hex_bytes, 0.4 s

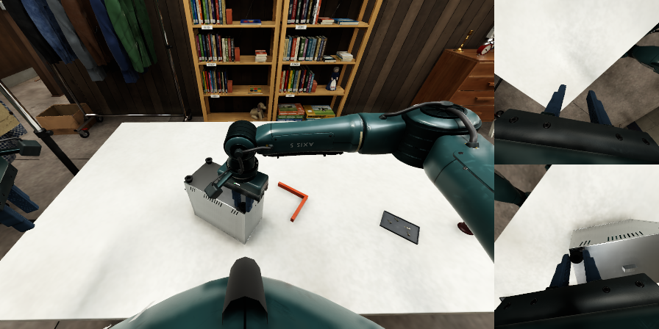R -10 426 299, 0 100 0, -87 0 49, 24. L -454 346 214, 0 100 0, 52 0 -86, 40. Base. Camera 632, 0 68 73, 100 0 0

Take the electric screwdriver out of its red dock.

7FE801804800800800A6C800800800800800800A1F800800800
